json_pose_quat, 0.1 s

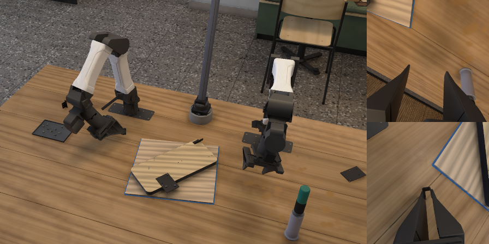R 240 -254 50, -16 55 -82, 50 76 41, 13. L 401 291 181, 28 -16 -95, -26 94 -24, 63. Camera 1355 363 1150, -73 -24 -64, -32 95 1
{"right": {"position": [0.240, -0.254, 0.050], "rotation": [0.151, -0.229, -0.926, -0.259], "gripper": 0.013}, "left": {"position": [0.401, 0.291, 0.181], "rotation": [0.128, -0.146, 0.975, -0.103], "gripper": 0.063}}

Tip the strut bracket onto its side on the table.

{"right": {"position": [0.248, -0.253, 0.049], "rotation": [0.202, -0.337, -0.893, -0.218], "gripper": 0.003}, "left": {"position": [0.387, 0.328, 0.182], "rotation": [0.154, -0.102, 0.980, -0.076]}}
